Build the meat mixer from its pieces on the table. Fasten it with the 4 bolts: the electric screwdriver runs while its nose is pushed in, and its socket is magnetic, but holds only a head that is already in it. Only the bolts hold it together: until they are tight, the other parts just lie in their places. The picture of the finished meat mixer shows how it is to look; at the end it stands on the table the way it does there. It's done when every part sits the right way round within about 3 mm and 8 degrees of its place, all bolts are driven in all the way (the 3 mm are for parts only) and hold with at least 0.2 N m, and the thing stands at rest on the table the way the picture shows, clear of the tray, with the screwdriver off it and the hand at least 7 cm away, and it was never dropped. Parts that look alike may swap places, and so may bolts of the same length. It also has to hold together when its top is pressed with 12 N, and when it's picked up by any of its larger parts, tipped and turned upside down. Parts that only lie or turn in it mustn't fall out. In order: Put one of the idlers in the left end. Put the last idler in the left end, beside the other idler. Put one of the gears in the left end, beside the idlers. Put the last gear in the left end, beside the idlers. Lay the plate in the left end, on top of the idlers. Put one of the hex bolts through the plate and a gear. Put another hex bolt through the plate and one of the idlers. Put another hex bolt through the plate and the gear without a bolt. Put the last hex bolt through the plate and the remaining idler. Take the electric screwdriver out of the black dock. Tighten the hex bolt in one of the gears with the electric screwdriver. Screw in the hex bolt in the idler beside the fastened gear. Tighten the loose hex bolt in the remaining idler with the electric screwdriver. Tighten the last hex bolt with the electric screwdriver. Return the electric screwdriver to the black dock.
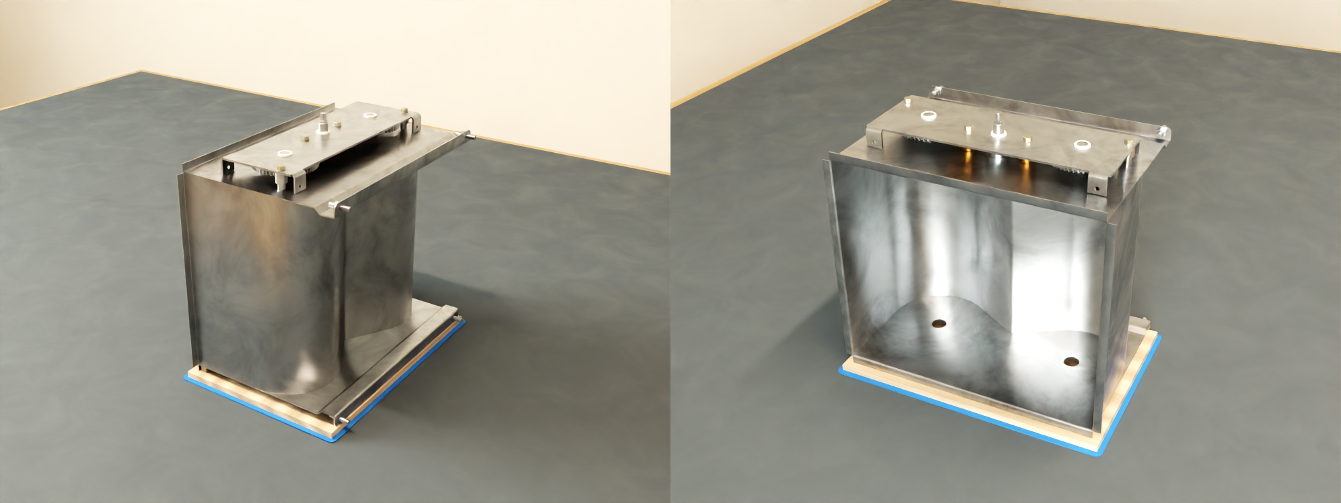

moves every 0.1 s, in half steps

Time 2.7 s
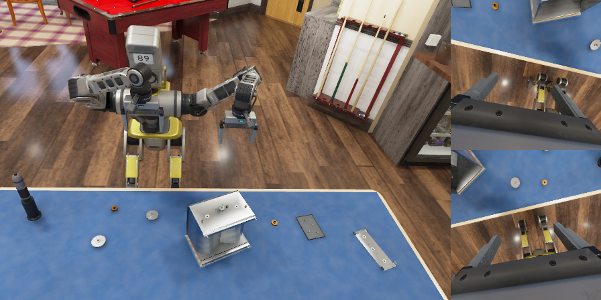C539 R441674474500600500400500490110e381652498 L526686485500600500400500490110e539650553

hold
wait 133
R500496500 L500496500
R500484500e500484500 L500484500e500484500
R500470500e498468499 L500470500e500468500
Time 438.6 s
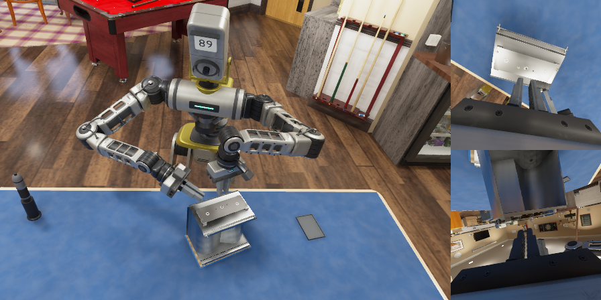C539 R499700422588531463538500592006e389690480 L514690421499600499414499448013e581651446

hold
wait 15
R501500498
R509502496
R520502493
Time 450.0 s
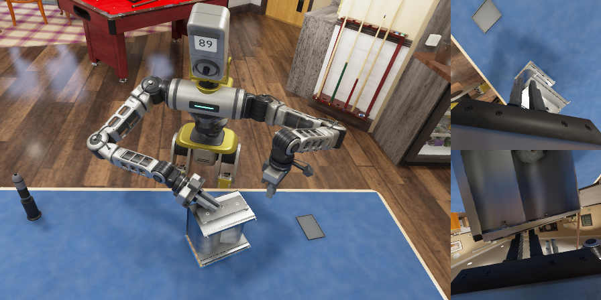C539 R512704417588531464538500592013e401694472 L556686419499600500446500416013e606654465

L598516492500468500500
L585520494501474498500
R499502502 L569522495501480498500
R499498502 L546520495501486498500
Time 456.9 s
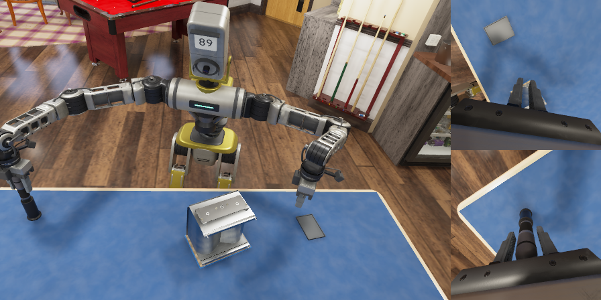C539 R342718432500600500599499483044e371667498 L578692417500600500467500406013e614657476

R500500500500500500460
R500500500500500500460
R500500500500500500490
R500500500500500500490
R500500500500500500490
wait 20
R498496499
R498488499
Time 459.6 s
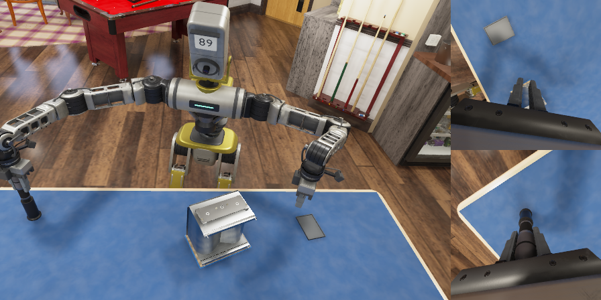C539 R342718432501600500599499483030e371667498 L578692417500600500467500406013e614657476

R500474500
R500452500
R500436500
R501426498
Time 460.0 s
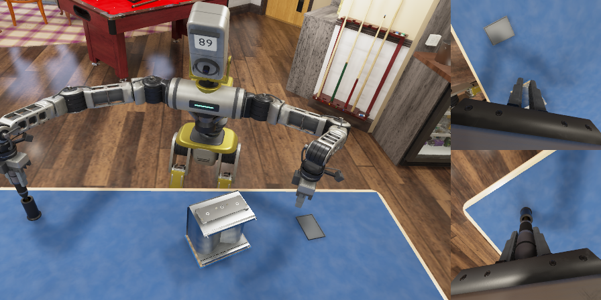C539 R342709432501600500599499483030e371664498 L578692417500600500467500406013e614657476

R503420499
R505416498
R513416498500498500500
R525416496500492500500
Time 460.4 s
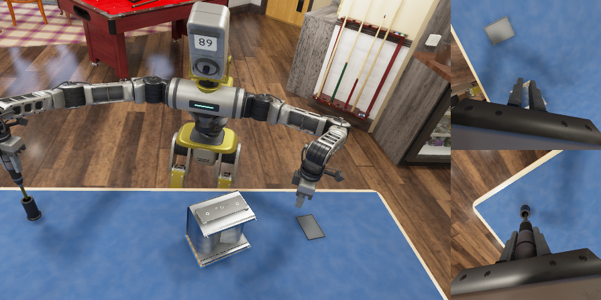C539 R344692432501600500599499484030e373657495 L578692417500600500467500406013e614657476

R542416494499488502500
R563420493499482502500
R578428490500478500500e504464500
R586434488501474498500e508450502
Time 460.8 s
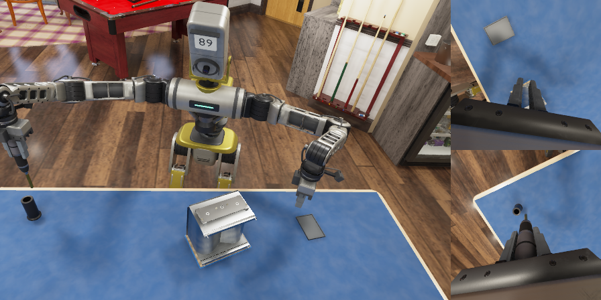C539 R356676431500600499600500496030e374651494 L578692417500600500467500406013e614657476

R588442489501474498500e512448500
R584452489500478500500e515458497
R572462489500482500500e515466494
R549472493501488498500
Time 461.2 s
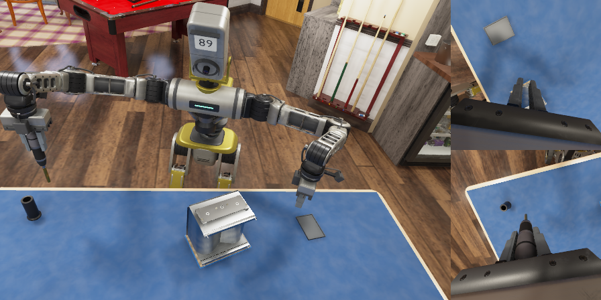C539 R373665428500600500599500513030e377641493 L578692417500600500467500406013e614657476

R529484498501492498500
R513494498
hold
R500498500
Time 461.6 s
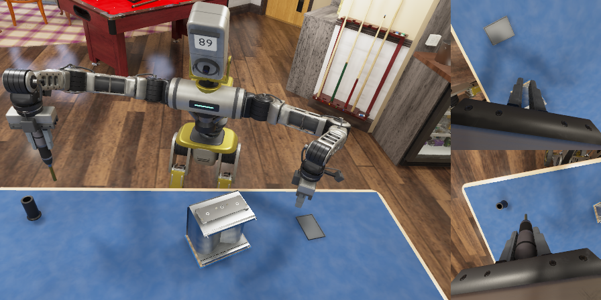C539 R377663428500600500599500517030e377640492 L578692417500600500467500406013e614657476

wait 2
B500500501
R506498494500498500500 L504500505500498500500 B501500510
R518498480500496500500 L519500515500494500500 B504500525
R540498460500490500500 L539500528502490501500 B507500542
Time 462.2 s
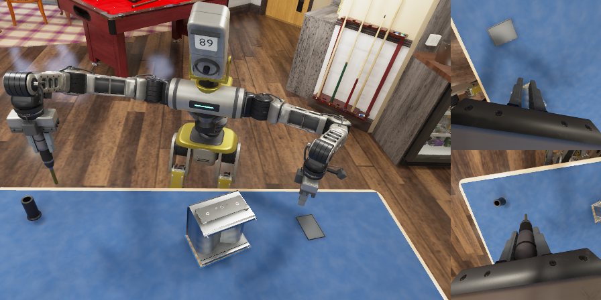C539 R381663422501600500598499521030e380640486 L583691420500600500472500404013e617657481

R553498449499486502500 L551502537502488501500 B510501556
R556498453499486502500 L548502542500488500500 B511501564
R545498468500490500500 L534500537500490500500 B511501566
R525498484 L515498522500494500500 B510500562
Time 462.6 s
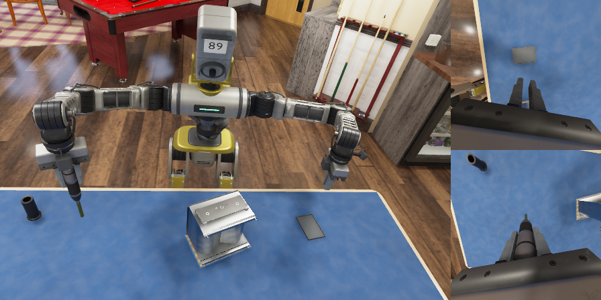C539 R415663391500600500589500547030e399638455 L609692442500600500498500400013e626658509

R498498499e500492504 L499498502500500500500 B508500552
R474498513498506499500 L486500481500504500500 B506500537
R452496526498510499500 L474500461500510500500 B503500520
R436498533500514500500 L465500447500514500500
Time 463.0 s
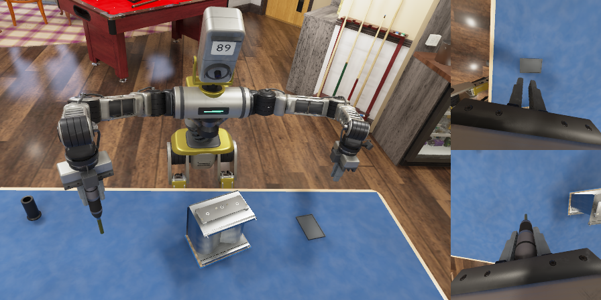C539 R428663381501600500584500554030e405638443 L617692450499600500507500400013e628658519

R434500532500514500500 L464498449501512498500
R452498526500510500500 L475498463501508498500
R476496514 L488500480500506500500
R492498507 L496502491
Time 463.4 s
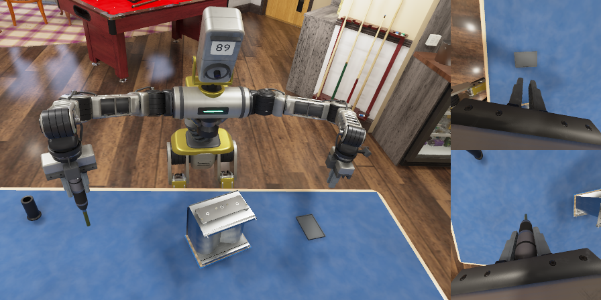C539 R417663387501600500588500548030e397639449 L611692442500600500500500400013e626657509

hold
hold
hold
hold
hold
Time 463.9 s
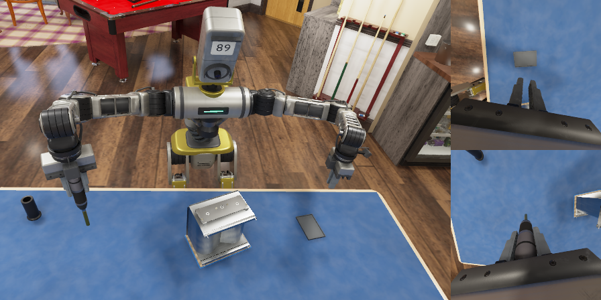C539 R417663387500600500588500548030e397640449 L611692442500600500500500400013e626657509

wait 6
L500500500
hold
hold
hold
hold
hold
R505496503
R516492504500498500500
R535486508500492500500e506484501
R554484514500486500500e510472503
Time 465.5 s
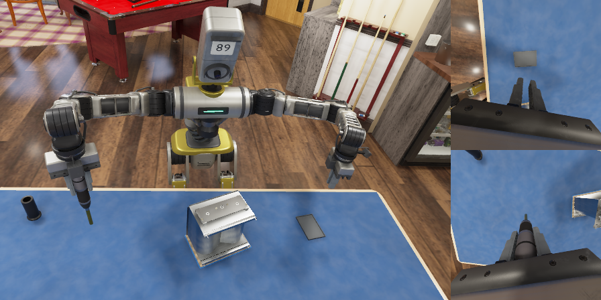C539 R421662388500600500587500550030e397638449 L611692441500600500500500400013e626657509

R572486519500480500500e516466504
R587490520500476500500e521462503
R595494522500472500500e528460499
R597498523500470500500
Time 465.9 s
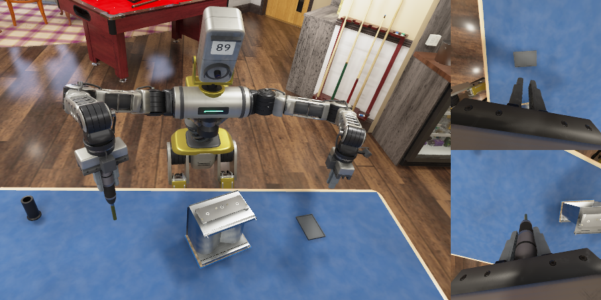C539 R438660392500600500577500564030e402630449 L611692442500600500500500400013e626657509

R597502523500472500500
R599504523501472498500e537486482
R598504524501470498500
R597506523500470500500
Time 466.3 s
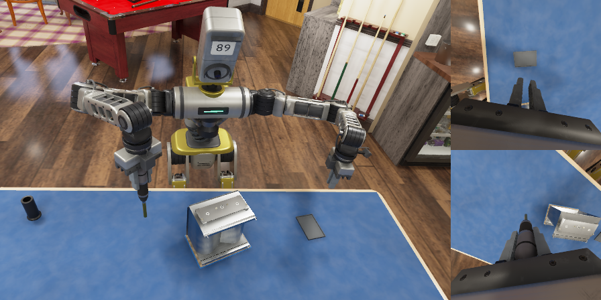C539 R459661397500600500561500579030e410627445 L611692442500600500500500400013e626657509

R596508521500472500500
R596508521501472498500
R595510522501472498500
R593512521500472500500e561490484
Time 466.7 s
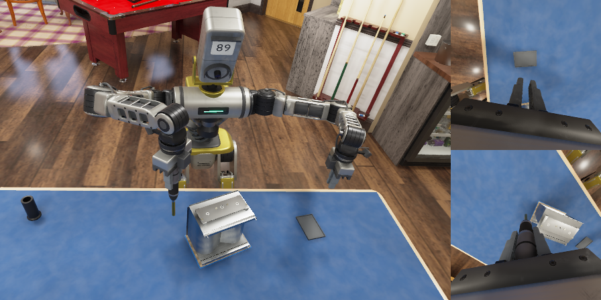C539 R480664402501600500543499590030e421626440 L611692442500600500500500400013e626657509

R588512519500474500500
R575514516500478500500
R552512513500484500500
R535508508498490499500
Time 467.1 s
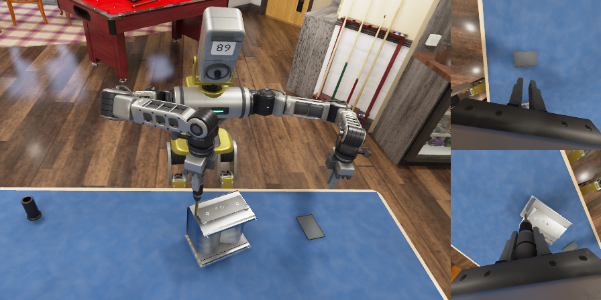C539 R496667405500600501528499596030e433625438 L611692442500600500500500400013e626657509

R518504505
hold
hold
R500498500
hold
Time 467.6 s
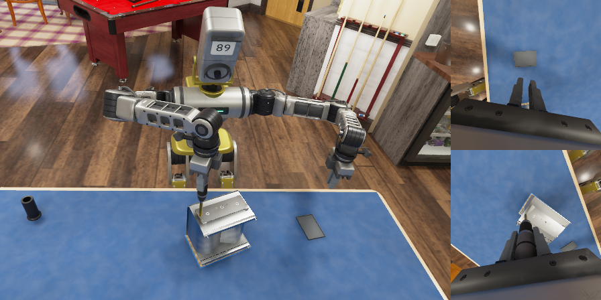C539 R498667406500600500526500597030e434626437 L611692442500600500500500400013e626657509

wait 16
R503502499
R506504497
R507508495
R509508496
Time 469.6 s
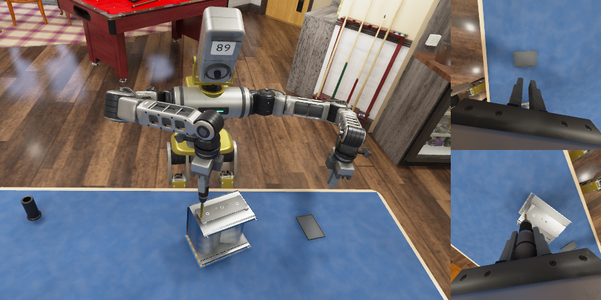C539 R499669405500600500526500597030e435626437 L611692442500600500500500400013e626657509

R505508498
R503506499
R500506500
R500504500
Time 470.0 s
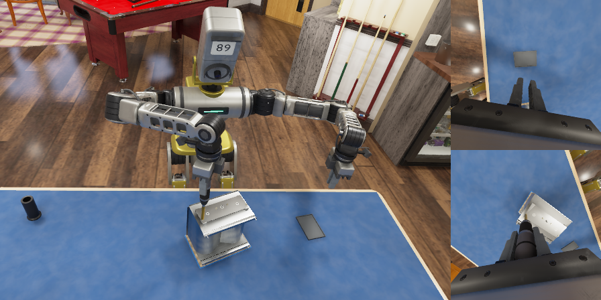C539 R500670405500600500526500597030e436627436 L611692442500600500500500400013e626657509

R500504500
R500506500
R500508500
R500508500501498498500
